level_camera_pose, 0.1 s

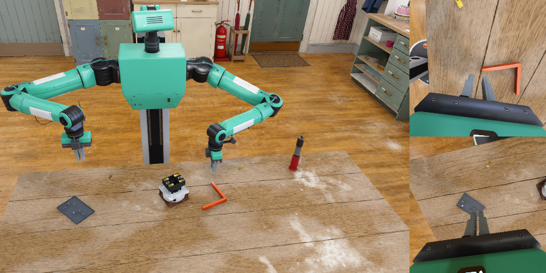R -481 914 1083, 0 100 1, 99 0 17, 7. L 99 1063 1226, 0 100 1, 19 1 -98, 20. Base. Camera 1166, 3 58 81, 100 -5 0
R380729521500600501599500517007 L525766557500600501519501402020 B500500500

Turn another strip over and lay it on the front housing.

R380728521500600501599500517008 L534770563500600501538501408020
